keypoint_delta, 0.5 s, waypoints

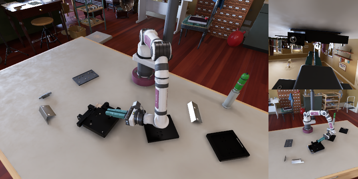R -112 576 458, -93 17 32, -33 -5 -94, 6. Camera 652, 1 68 73, 100 -1 0

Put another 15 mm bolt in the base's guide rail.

R506529499494493485500495496
